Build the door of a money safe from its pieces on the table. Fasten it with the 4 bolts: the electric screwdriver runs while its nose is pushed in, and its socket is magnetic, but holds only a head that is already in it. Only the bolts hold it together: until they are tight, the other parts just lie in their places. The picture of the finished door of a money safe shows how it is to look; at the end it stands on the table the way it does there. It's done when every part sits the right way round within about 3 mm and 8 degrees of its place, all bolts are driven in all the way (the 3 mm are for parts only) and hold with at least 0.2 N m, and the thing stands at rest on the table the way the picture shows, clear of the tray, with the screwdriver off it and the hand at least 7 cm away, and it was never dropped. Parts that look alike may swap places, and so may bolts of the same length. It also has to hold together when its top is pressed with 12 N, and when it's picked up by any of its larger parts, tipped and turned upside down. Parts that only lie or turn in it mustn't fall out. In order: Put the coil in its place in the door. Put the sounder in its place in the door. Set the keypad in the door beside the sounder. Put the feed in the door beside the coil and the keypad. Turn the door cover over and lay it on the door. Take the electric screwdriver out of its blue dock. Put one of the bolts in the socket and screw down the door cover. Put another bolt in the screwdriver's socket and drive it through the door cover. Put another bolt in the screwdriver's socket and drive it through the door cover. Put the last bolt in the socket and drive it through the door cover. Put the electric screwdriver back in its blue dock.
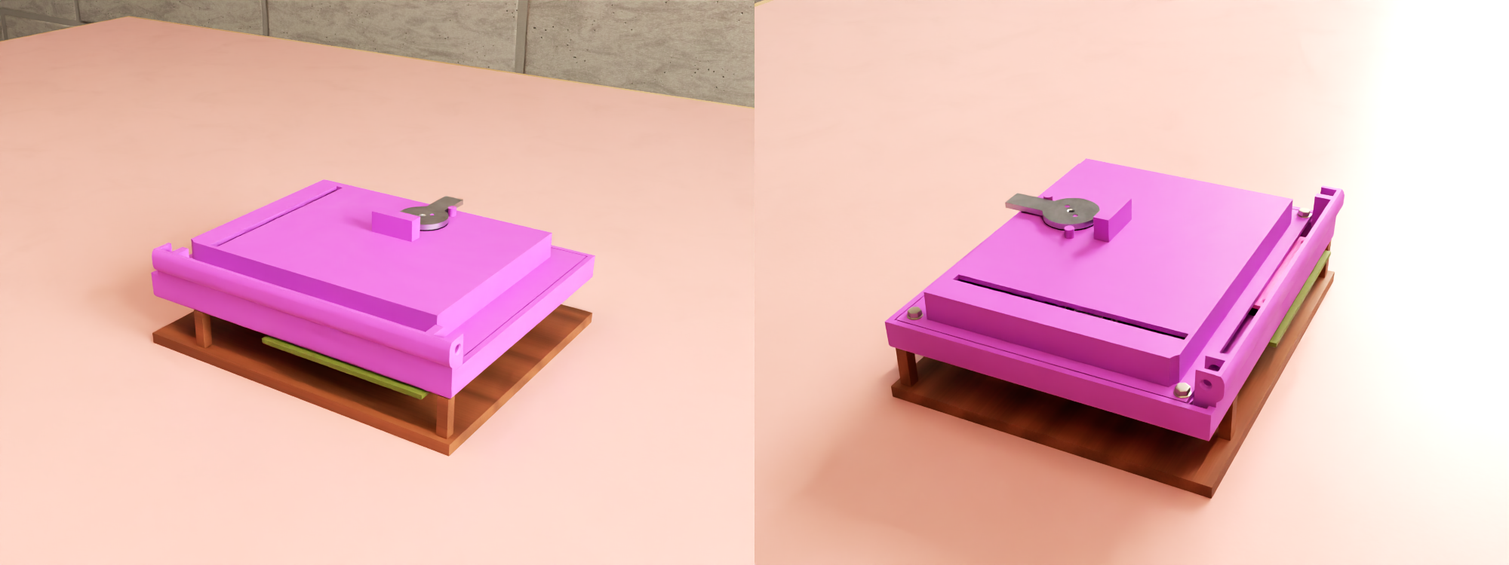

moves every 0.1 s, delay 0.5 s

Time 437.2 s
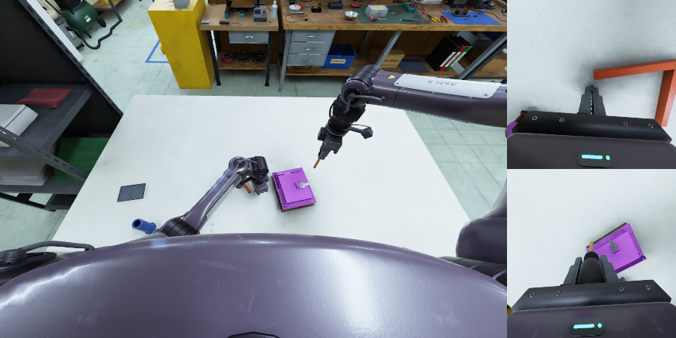C560 R566636346501600500473501404034e606538291 L503687329500600500460500592002e449617263 E500560

L499493498
L498488499
L496484498
L493481496
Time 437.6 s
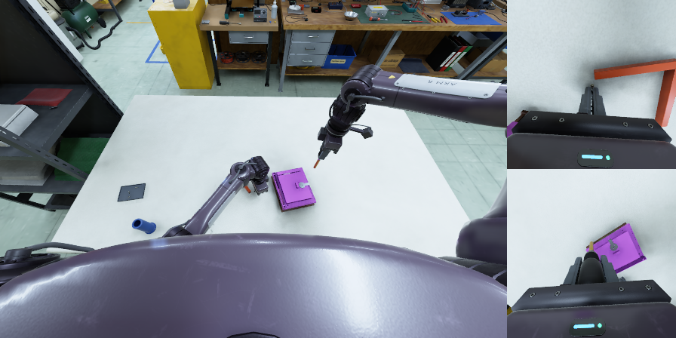C560 R566636346501600500473501404034e606538291 L503687329500600500460500592002e450619257 E500560

L490480495
L488481495
L489485495
L492490496
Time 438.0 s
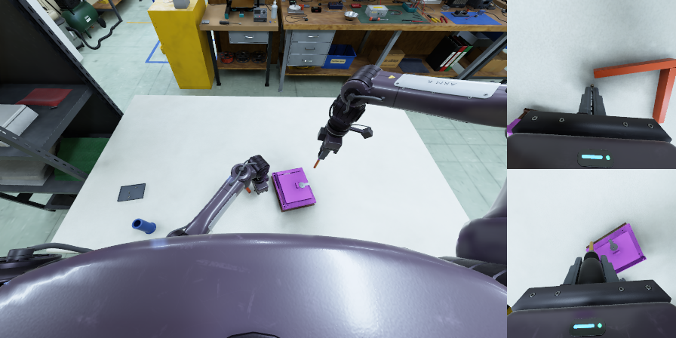C560 R566636346501600500473501404034e606538291 L503684329500600500460500592002e451619255 E500560

L495494497
hold
hold
hold
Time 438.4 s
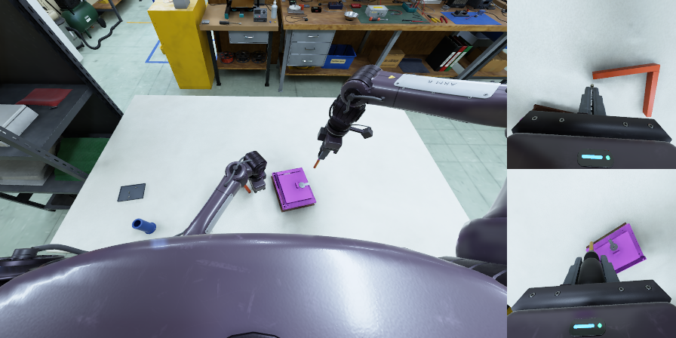C560 R566636346501600500473501404034e606538291 L499676327500600500460500592002e450620251 E500560

L499499499
hold
hold
hold
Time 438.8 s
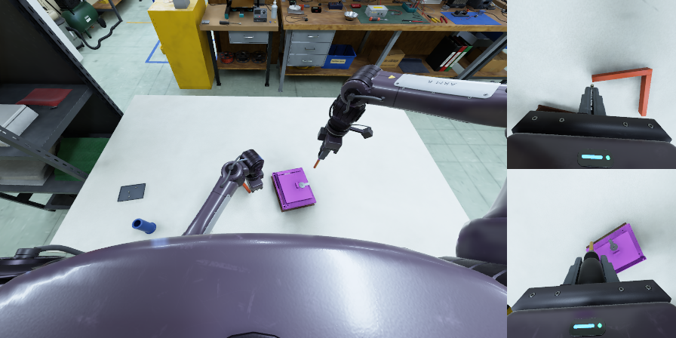C560 R566636346501600500473501404034e606538291 L497674326500600500460500592002e450620250 E500560

hold
hold
Le498501499
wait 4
Le498499503
hold
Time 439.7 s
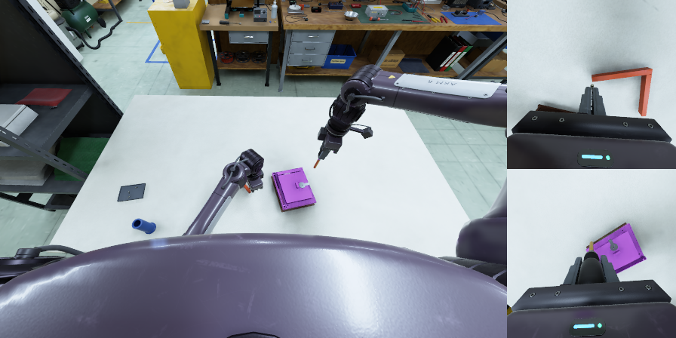C560 R566636346501600500473501404034e606538291 L497673326500600500460500592002e450621249 E500560

Le500499507
hold
Le504498509
Le505497511
Le506497510
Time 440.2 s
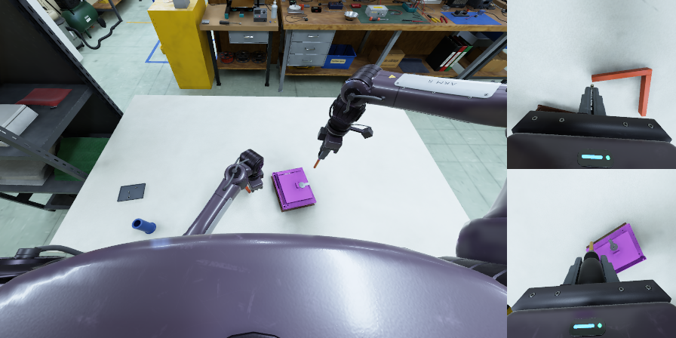C560 R566636346501600500473501404034e606538291 L497674326500600500460500592002e449621249 E500560

Le507497510
hold
hold
hold
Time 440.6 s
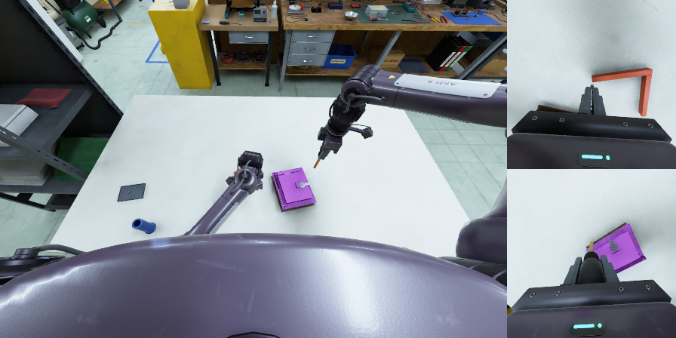C560 R566636346501600500473501404034e606538291 L497674327500600500460500592002e449620252 E500560

hold
hold
hold
hold
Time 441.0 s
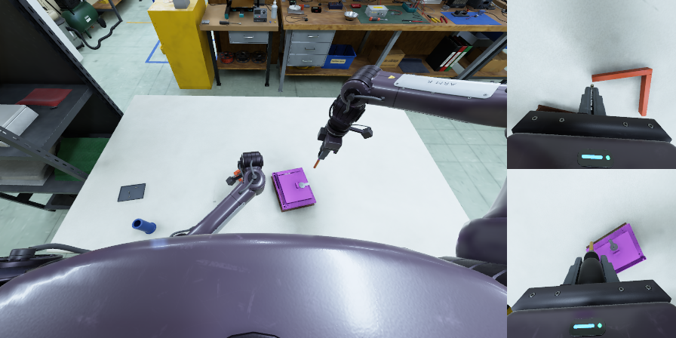C560 R566636346501600500473501404034e606538291 L497674326500600500460500592002e450619254 E500560

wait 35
L499499499500501500500
L499499502500503500500
L498498505500505501500
L498497508499507503500
L498497511499510504500e506494520
L499495515499513504500
L500492516499516506500
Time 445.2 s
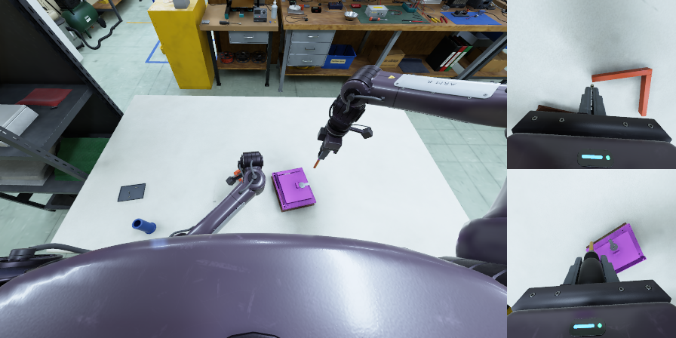C560 R566636346501600500473501404034e606538291 L497674327499600500461500592002e451619254 E500560

L501490518499520508500
L503488520499524509500e510485529
L507485521501528510500e513482530
L510481521503533512500
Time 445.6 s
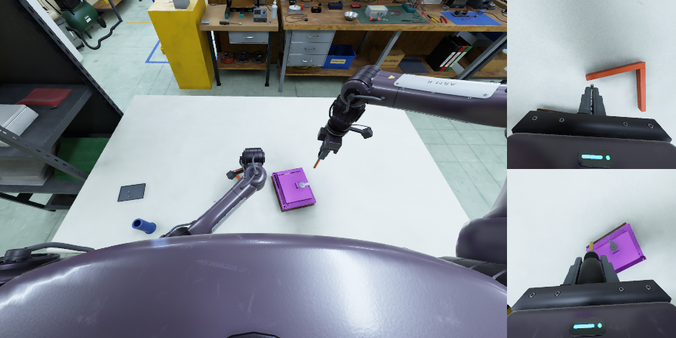C560 R566636346501600500473501404034e606538291 L497673331495600499474500596002e452617261 E500560

L514478519504537514500e508484523
L517477516507540514500
L519477513510541513500e498491514
L520478508513541513500
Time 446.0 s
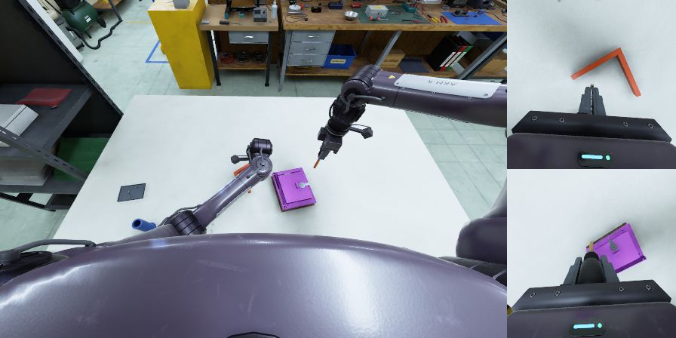C560 R566636346501600500473501404034e606538291 L498669340482598501507500600002e455611273 E500560

L521479505516542512500e482497508
L516485503517542509500
L510491501517541506500
L506496497517538503500
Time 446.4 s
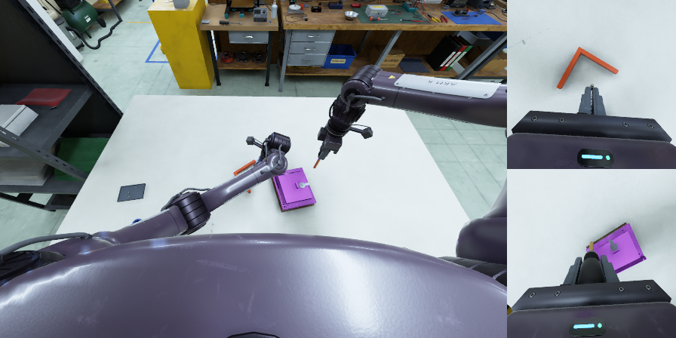C560 R566636346501600500473501404034e606538290 L505660348468592524561500580002e454606281 E500560

L505499494517534500500
L503501490516531498500
L501503488514528497500
L499505486513525496500e459490493
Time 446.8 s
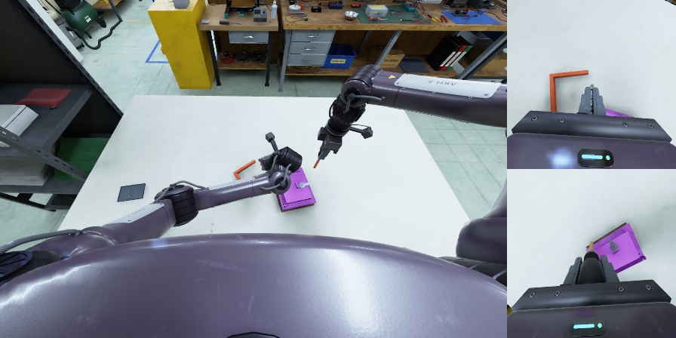C560 R566636346501600500473501404034e606538291 L513652351482576562596500527002e440606283 E500560

L497506485511522494500
L494507485510520494500e469485498
L492509483509518494500
L489508484508516494500e478486499
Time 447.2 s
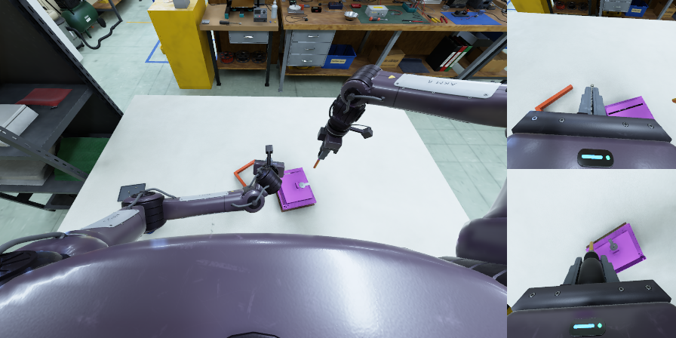C560 R566636346501600500473501404034e606538291 L515652348518558579597501477002e421606277 E500560

L488508483506515495500
L488508484506513495500
L488508484505512495500e489492499
L488507485504510495500
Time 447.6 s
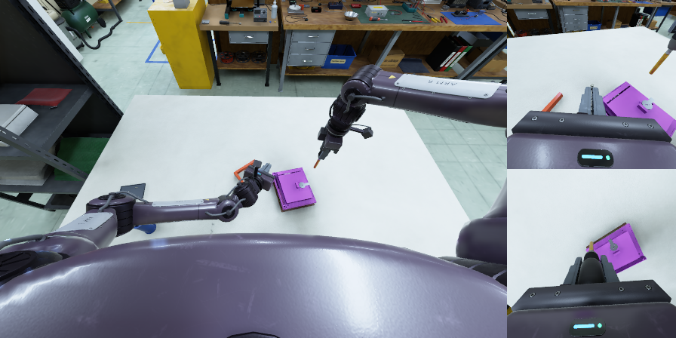C560 R566636346501600500473501404034e606538291 L514655343545544577586500450002e410602276 E500560

L488505487504509496500
L488505487503508496500
L489505489503506497500
L491504491502505497500
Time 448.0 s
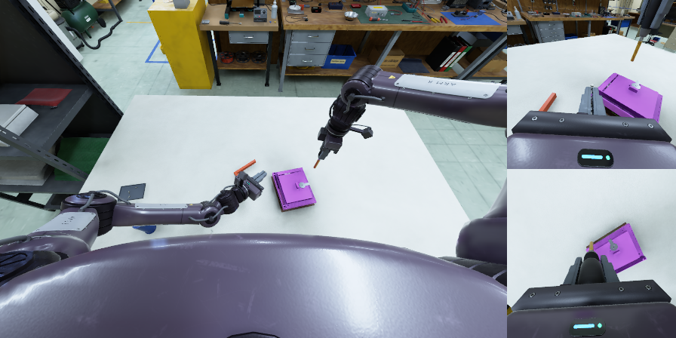C560 R566636346501600500473501404034e607538291 L509660335567531568571500430002e400596275 E500560

L493503493501504498500e499497502
L496501495501503499500
L498500497
hold
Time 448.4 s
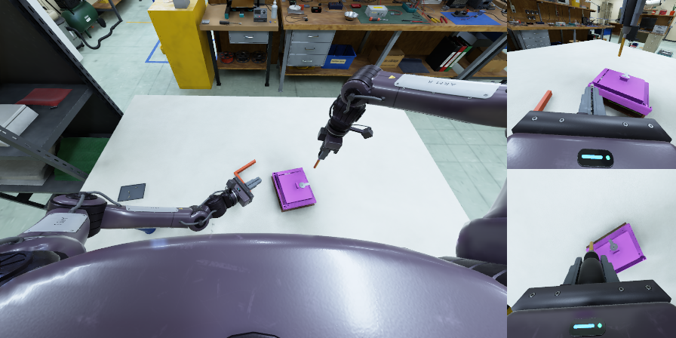C560 R566636346501600500473501404034e607538291 L504662329577524560561500421002e397595273 E500560

hold
hold
hold
hold
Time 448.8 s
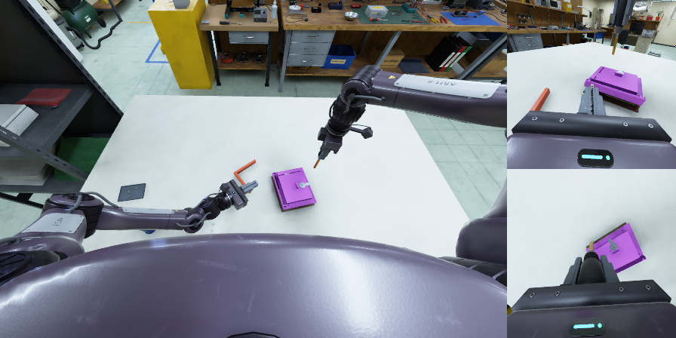C560 R566636346501600500473501404034e607538291 L502664327580520556557500418002e396594273 E500560

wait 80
R496498498500501500500 L500501499
R491497496500503500500 L500505497
R482496493500506500500 L502508498
R473495490500509500500 L505510499
R464493488500511500500 L508508502
R458492487500514500500e482498514 L509505504
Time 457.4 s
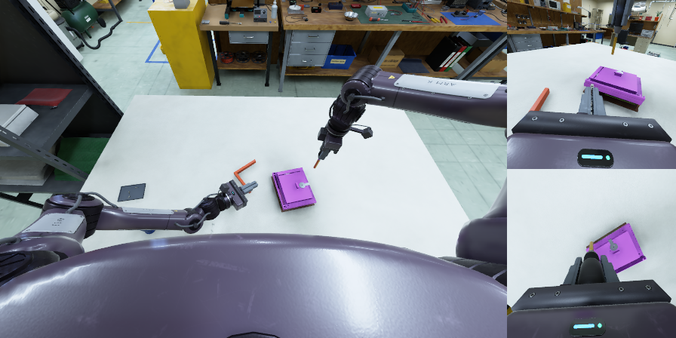C560 R566636346501600500473501404034e606538291 L502664327580521556557500418002e396594273 E500560

R455491487500515501500e477491516 L508502504
R456491487500514501500 L505500503
R456491486501514501500e475494516 L502499502
R455492485500515500500e470490516
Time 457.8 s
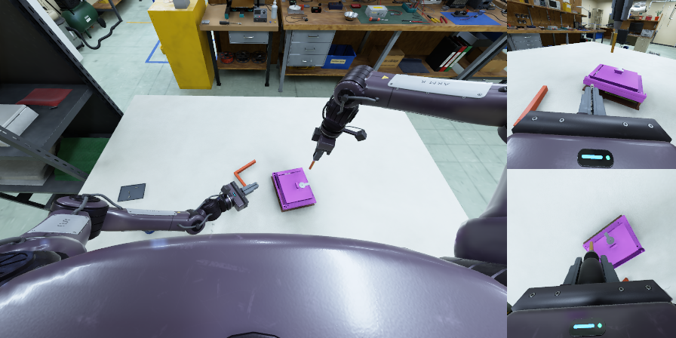C560 R557635343501600500463501407034e603539294 L503668327580520556557500418002e400597273 E500560

R453491485500516501500
R453491485500516501500e465491514
R458493487500514501500e465488512
R466497489500512500500
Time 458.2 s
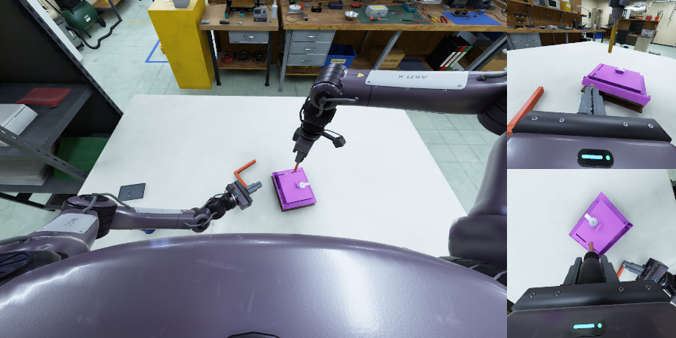C560 R538631338501600501444501417034e594535300 L507668329580520556557500418002e402598274 E500560

R475502491500509500500
R485507494500506501500
R493510497
R498511498
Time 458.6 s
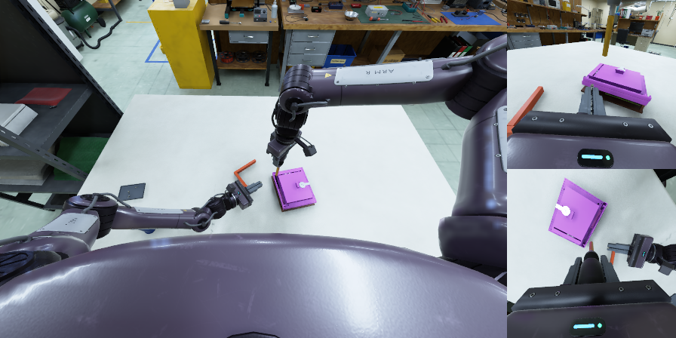C560 R517628332500600501426501433034e580531306 L507668329580520556557500418002e402598274 E500560

R500509499
R501506499
R501502499
hold
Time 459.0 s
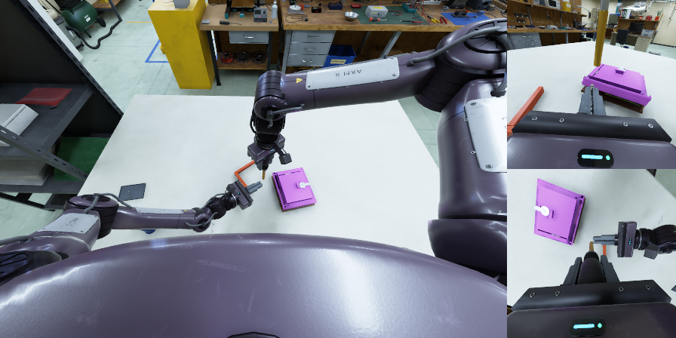C560 R508630329500600501418500442034e574534309 L507669329580520556557500418002e403599274 E500560

hold
hold
hold
hold
